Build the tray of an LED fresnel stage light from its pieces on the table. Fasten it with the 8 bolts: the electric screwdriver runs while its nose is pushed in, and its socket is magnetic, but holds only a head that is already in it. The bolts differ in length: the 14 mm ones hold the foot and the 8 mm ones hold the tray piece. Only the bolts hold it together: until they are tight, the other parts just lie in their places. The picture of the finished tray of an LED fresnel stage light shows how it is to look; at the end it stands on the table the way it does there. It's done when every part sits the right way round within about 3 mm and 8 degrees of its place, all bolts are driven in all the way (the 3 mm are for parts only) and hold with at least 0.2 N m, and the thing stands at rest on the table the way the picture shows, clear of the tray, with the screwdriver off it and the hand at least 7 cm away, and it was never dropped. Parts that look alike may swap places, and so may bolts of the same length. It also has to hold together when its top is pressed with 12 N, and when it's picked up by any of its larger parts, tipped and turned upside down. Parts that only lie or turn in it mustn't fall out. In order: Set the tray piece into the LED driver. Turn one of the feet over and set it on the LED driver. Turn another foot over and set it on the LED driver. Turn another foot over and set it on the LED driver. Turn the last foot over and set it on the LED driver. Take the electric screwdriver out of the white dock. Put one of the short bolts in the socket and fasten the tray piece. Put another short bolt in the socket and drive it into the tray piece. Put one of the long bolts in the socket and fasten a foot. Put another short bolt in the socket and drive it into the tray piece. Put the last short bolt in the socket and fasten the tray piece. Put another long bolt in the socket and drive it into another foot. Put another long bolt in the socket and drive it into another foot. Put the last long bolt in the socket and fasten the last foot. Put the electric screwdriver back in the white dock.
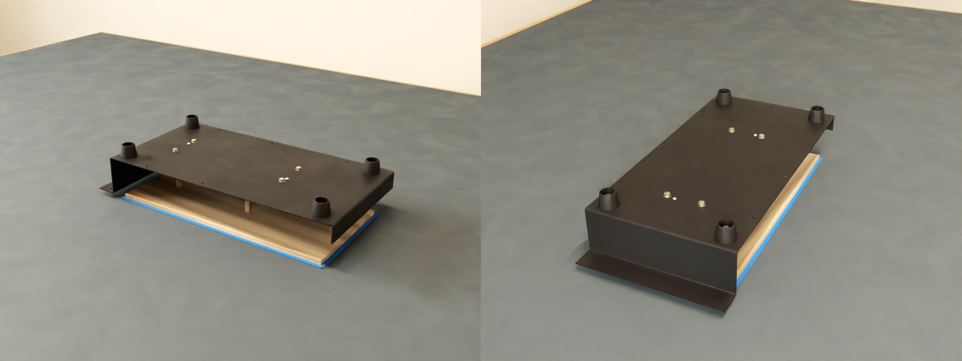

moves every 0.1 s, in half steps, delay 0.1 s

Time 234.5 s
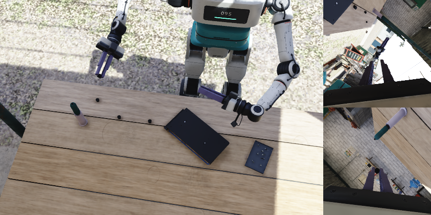C563 R410842465459511410571565475016e446839600 L532844450413501548465430438025e637849474

R512548479533520481500e439410441
R548554471538510469500e438394426
R576554464538506465500
R594552464535506467500
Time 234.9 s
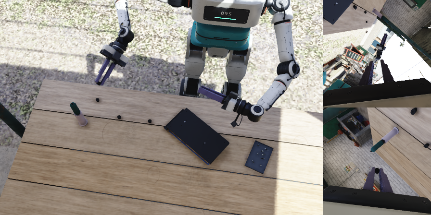C563 R416852460450538422577561480016e434820584 L532844450413501549465430438025e637850474

R595546466529506470500
R591544463529506472500
R588542460529506472500e495438379
R588542462529506472500
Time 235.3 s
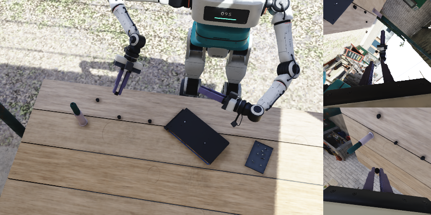C563 R434862453457562434587547488016e430811566 L532844450413501548465430438025e637850474

R591544463529508474500
R592542465529508474500
R592540465529508474500e539466391
R590540466529508474500
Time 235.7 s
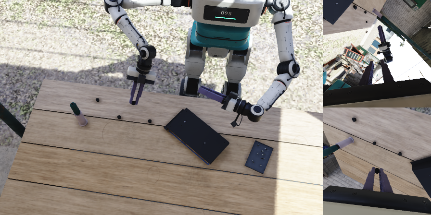C563 R456872445470584455595529491016e436799533 L532844450413501548465430438025e637849474

R589540464529510477500
R592540465529510477500
R591542468530510476500
R590546466531510478500
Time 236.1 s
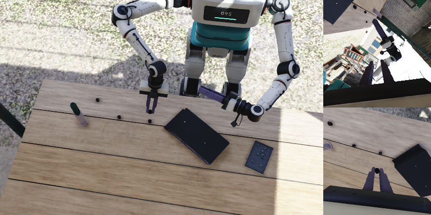C563 R476881437484596478598514489016e449799511 L532844450413501548465430438025e637850474

R586550466529510478500e580532415
R572558470523508484500
R551562477516506487500
R526558489
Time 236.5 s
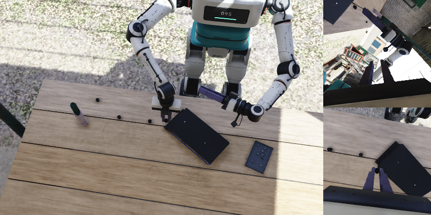C563 R494893431497600500599503484016e466808496 L532844450412501548465430438025e637850474

R507546496
R499526498
hold
hold
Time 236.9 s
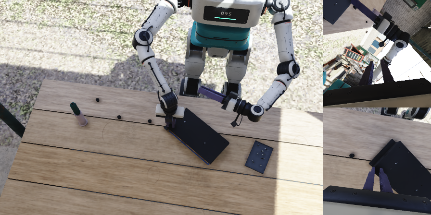C563 R496901430499600501599501483016e467812495 L532844450413501548465430438025e637850474

hold
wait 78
R501502502
hold
R500502500
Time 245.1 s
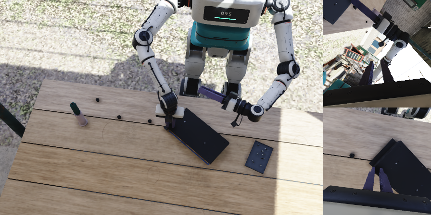C563 R496901430499600501599501483016e467812495 L532844450413501548465430438025e637850474

hold
hold
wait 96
R501500502500502500514
R501500502500502500509
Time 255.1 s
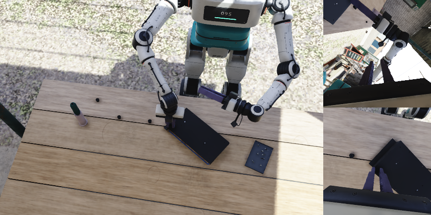C563 R496901430499600501598501482016e467812495 L532844450413501548465430438025e637850474

R500500500
hold
hold
hold
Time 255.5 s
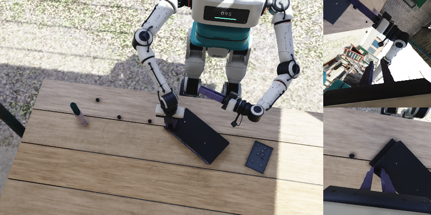C563 R496901430499600501598501482025e467812495 L532844450413501548465430438025e637850474

R500496500
R500476500
R496456502500502500500e496472504
R479456511500512500504 Le497498499
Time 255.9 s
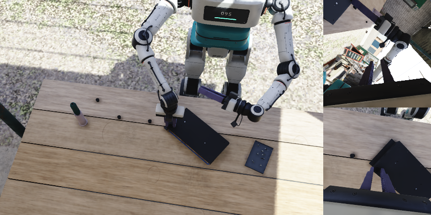C563 R496896430499600501598501482025e466809496 L532844450413501549465430438025e637850474

R454468521502524499500 Le496490502
R434490529502536499500 Le496484504
R422514537502542499506e450500539
R420528538500546500500 Le496494502
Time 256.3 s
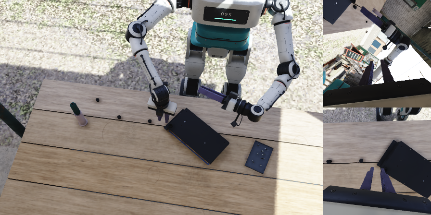C563 R483893436500600501591501458031e457806503 L532843450413501549465430438025e637850474

R426538535500546500500
R442542527500534500500
R457554522503520501503
R476550510501510502500
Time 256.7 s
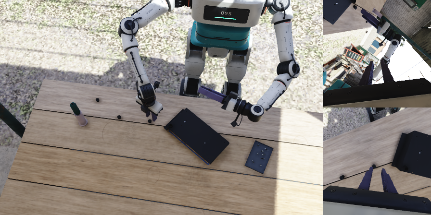C563 R470903442500600502577501436034e450809509 L532844450413501548465430438025e637849474

R491540504
R500522500
R502508499
hold
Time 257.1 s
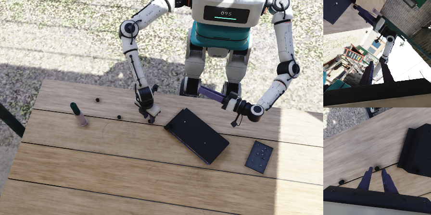C563 R469909443500600502576502435034e450812509 L532844450413501548465430438025e637849474

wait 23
R500500500500500500495
R498510501
R496522502500500500494
R498526501500500500504
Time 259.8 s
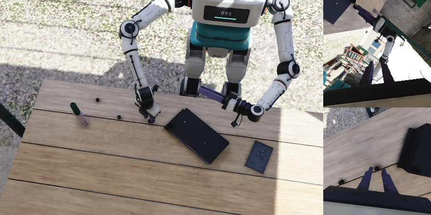C563 R469910443500600502576502435029e451814508 L532844450413501548465430438025e637849474

R498522501
R498514501
hold
hold
